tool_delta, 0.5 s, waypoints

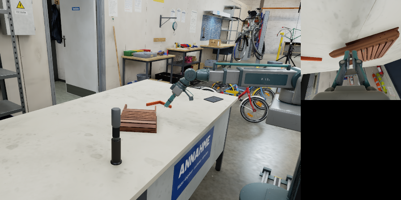R 123 441 1270, -53 85 3, -27 -14 -95, 6. Base. Camera 540, 1 31 95, 100 -4 0

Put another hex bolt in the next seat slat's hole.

R481575539497492468497
